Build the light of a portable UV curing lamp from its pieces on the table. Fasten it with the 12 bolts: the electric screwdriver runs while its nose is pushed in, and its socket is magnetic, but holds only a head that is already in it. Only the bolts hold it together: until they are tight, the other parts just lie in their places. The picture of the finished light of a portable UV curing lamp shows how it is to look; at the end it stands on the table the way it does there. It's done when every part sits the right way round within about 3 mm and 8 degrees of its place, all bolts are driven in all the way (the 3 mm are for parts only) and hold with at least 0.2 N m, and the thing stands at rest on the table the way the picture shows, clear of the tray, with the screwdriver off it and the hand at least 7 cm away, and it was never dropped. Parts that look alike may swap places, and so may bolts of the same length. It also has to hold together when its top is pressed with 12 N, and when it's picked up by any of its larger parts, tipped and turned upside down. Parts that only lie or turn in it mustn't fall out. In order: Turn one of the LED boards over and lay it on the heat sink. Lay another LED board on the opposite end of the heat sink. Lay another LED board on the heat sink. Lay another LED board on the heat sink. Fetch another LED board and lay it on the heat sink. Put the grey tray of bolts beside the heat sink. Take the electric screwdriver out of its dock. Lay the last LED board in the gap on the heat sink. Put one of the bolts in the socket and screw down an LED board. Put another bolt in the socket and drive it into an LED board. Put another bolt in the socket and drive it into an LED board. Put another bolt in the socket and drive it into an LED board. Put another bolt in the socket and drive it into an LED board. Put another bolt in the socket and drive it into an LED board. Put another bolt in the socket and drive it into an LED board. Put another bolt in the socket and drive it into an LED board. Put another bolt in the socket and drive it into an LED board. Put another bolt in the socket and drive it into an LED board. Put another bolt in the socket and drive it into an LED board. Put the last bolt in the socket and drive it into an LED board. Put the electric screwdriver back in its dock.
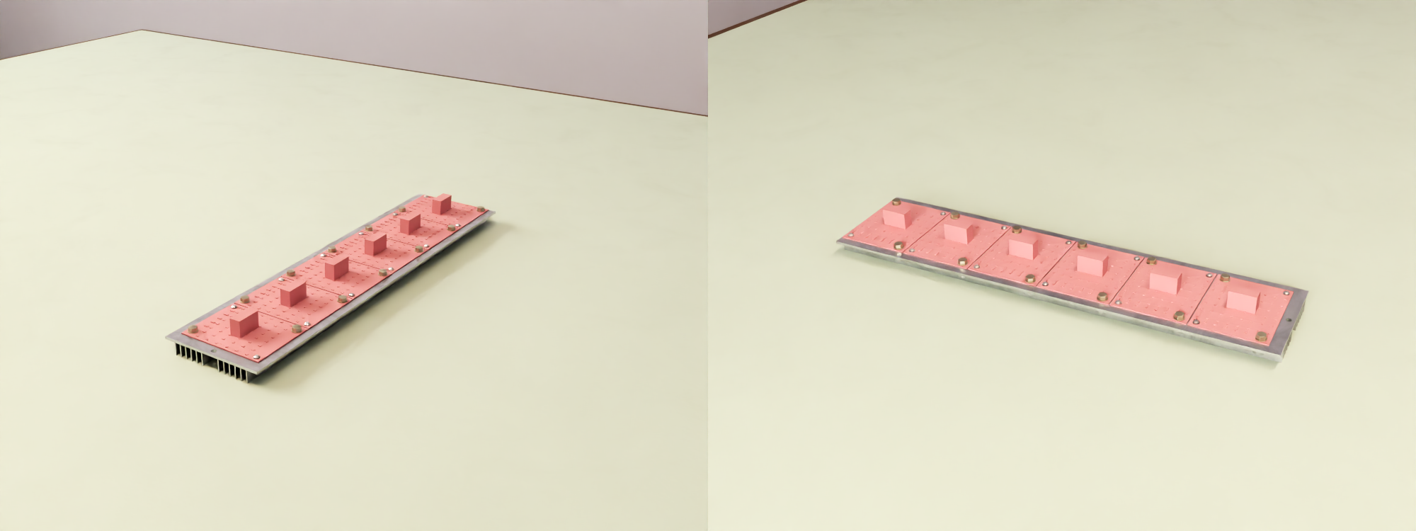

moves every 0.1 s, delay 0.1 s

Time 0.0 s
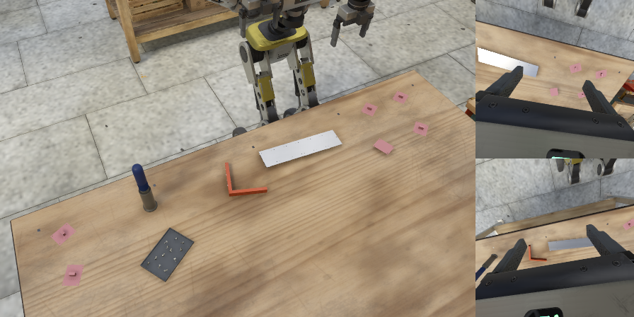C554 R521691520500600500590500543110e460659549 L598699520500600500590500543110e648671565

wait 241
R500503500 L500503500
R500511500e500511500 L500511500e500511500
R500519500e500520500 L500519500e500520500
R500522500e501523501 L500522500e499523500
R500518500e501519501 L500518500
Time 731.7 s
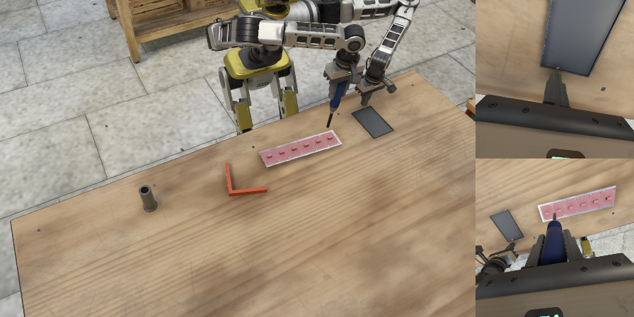C554 R584717470500600500406500466032e512664482 L632776519500600500410500457000e666703580

L500505497
L501501497
L501500497
L502500496
L502500496
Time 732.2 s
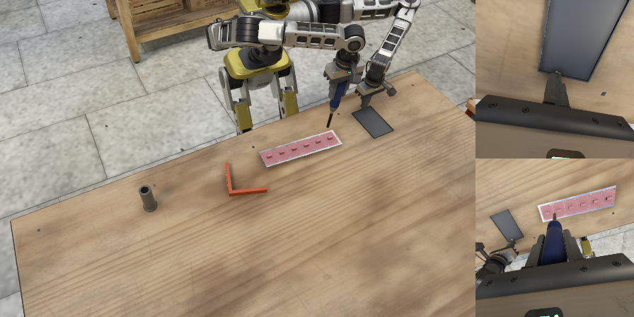C554 R584717470500600500406500466032e512664482 L633778518500600500410500457000e666703578

L501500497
L501499498
L501496499500500500514
L499490501500500500508
L497488503
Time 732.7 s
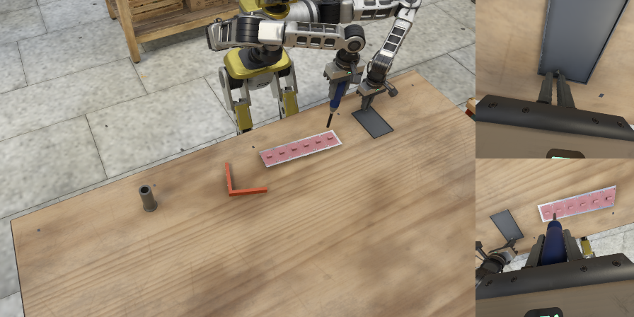C554 R584717470500600500406500466032e512664482 L633777517500600500410500457014e666702577

L497489504500500500503
L498493503
L500497502
hold
L500500500
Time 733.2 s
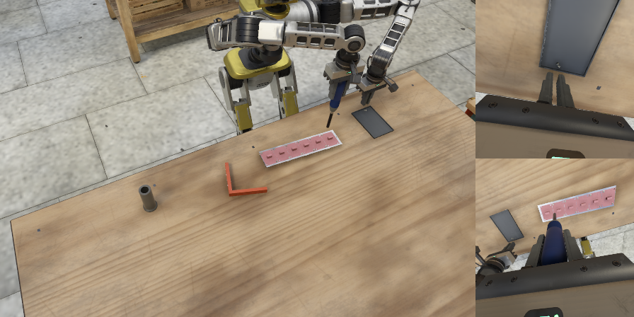C554 R584717470500600500406500466032e512664482 L632773518500600500410500457009e666702580

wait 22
L500500500500502500500
L500499500500506500500
L501499499500512500500
L501500499500521500500
L501500498500529500500
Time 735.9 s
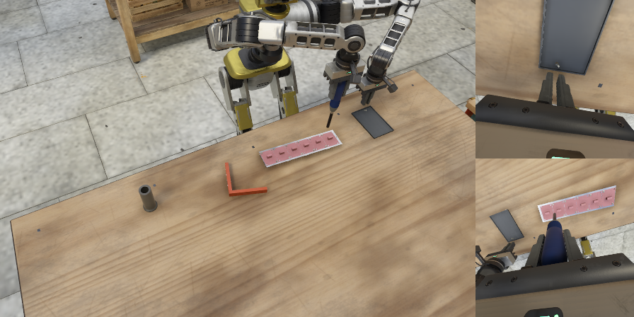C554 R584717470500600500406500466032e512664482 L632773518500600500406500466009e666702580

L502500497500536500500
L502499497500540500500
L502499497500541500500
L502500497500542500500
L502500497500542500500e500497498
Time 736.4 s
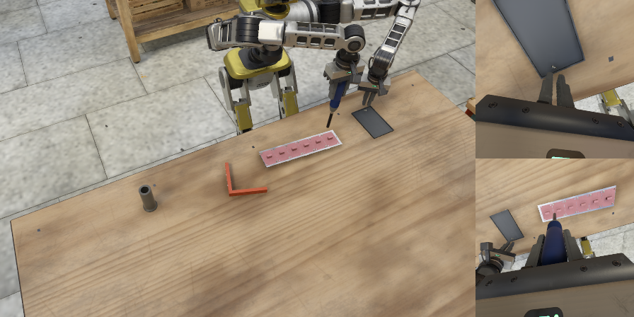C554 R584717470500600500406500466032e512664482 L633772516500600500405500531009e666702579

L501500497500542500505
L501499497500542500500
L502499498500543501500
L502499498500543501497
L502500498500542500500e500497498
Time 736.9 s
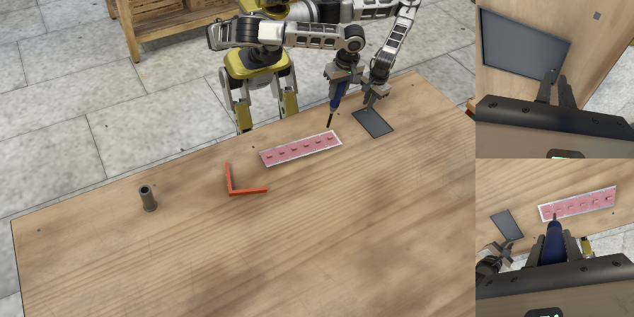C554 R584717470500600500406500466032e512664482 L634772515500600500455500589014e666702578

L502500497500542499500
L502500497500542500500
L502501498500540500500
L502502498500536500500
L501504498500529500500
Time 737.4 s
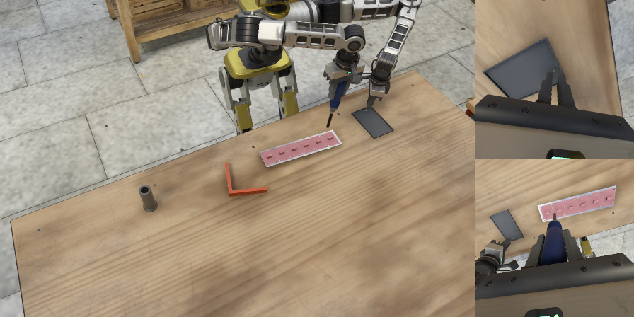C554 R584717470500600500406500466032e512664482 L635772513500600500531500595011e666701576

L501505498500521500500e500497496
L501505499500512500500
L500504499500505500500
L500503500
hold
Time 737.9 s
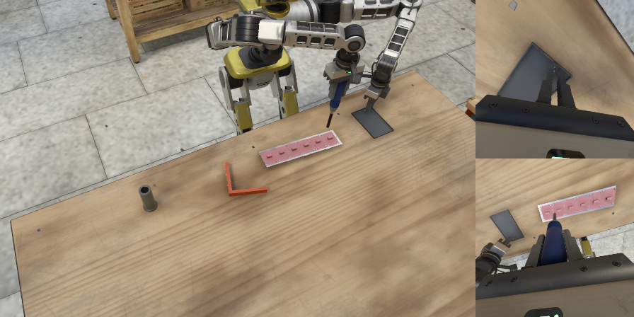C554 R584717470500600500406500466032e512663482 L636775513500600501561500579011e666701575

hold
hold
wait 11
L500502500
L500503500
L499504500
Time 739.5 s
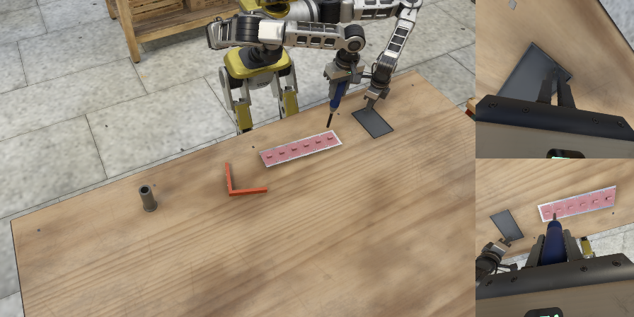C554 R584717470500600500406500466032e512663482 L636776512500600501561500580011e666701575

L499505500
L500506500
L501506500
L500505500
L500503500
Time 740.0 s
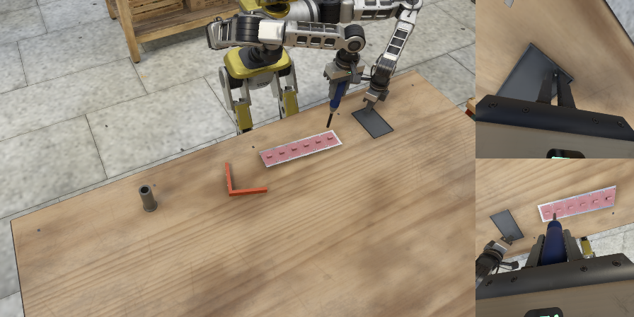C554 R584717470500600500406500466032e512663482 L636778512500600501561500580011e666702574

L500502500
hold
hold
L500500500500500500489
hold
hold
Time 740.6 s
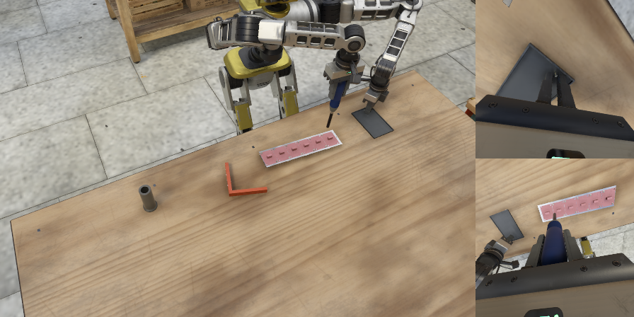C554 R584717470500600500406500466032e512663482 L636779512500600500561500580006e666702574

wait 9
L500499500
L500498499
L502498496
L504498494
L505499492
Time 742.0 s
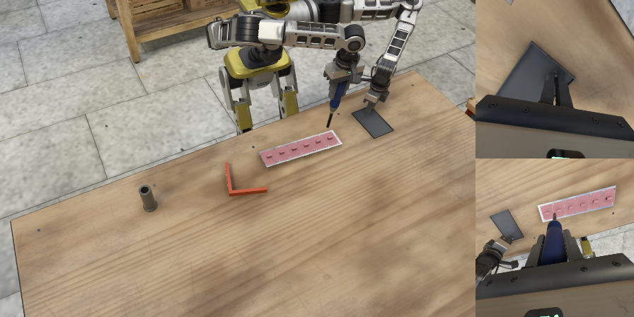C554 R584717470500600500406500466032e512663482 L636778511500600501561500580005e666702573

L505500492
L504501493
L503501495
L502501497500500500514
L501501499500500500506
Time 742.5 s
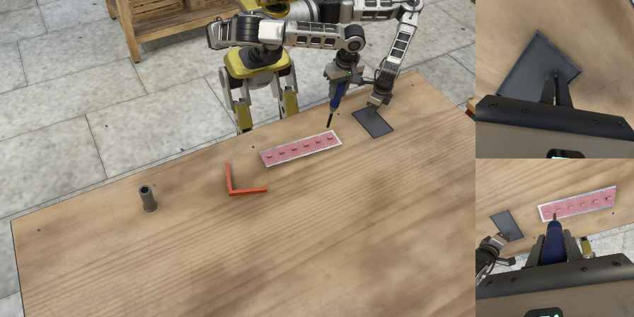C554 R584717470500600500406500466032e512663482 L639779508500600501561500580005e666701570

hold
hold
L500499500
L500496500
L500494500
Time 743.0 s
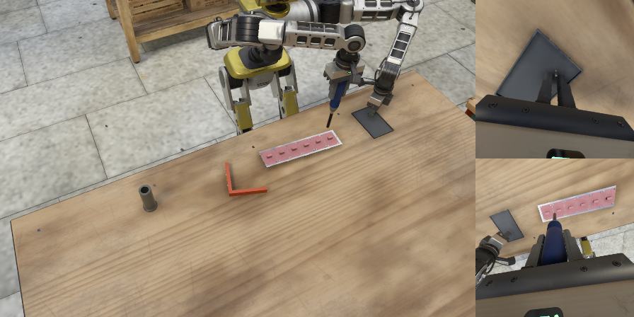C554 R584717470500600500406500466032e512663482 L639779508500600501561500580011e666701570

L500492500
L500492500
L499493500
L500496500
L500498500
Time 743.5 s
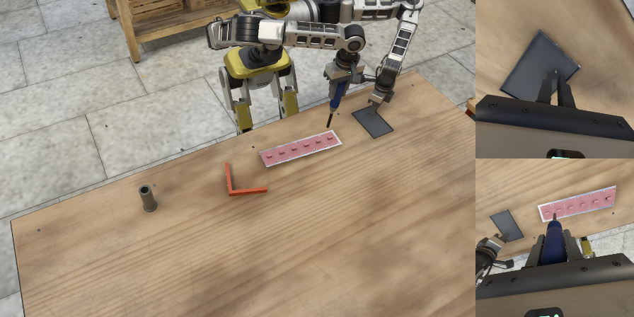C554 R584717470500600500406500466032e512663482 L638775508500600501561500580011e666700571

hold
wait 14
L500497500
L500494500500499500500
L500492501500494500500
L499491501500487500500
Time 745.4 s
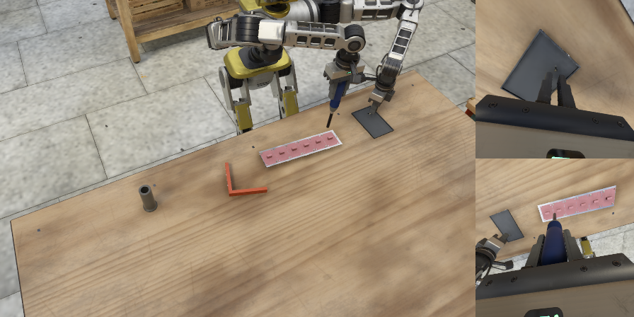C554 R584717470500600500406500466032e512663482 L639773507500600501560500580011e666700571

L498492501500478500500
L498494501500470500503e499496502
L499497501500463500500
L499499501500459500497
L498501502500458500500
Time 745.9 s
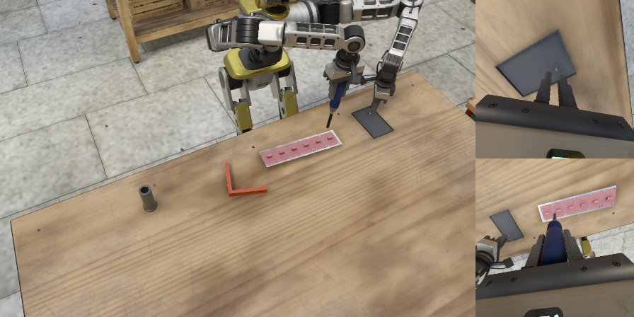C554 R584717470500600500406500466032e513665482 L638770508500600500519500598014e666699573

L498502502500457500500
L498501501500457500500e500498500
L498501501500457500500
L498501501500457500500
L499502501500457500500
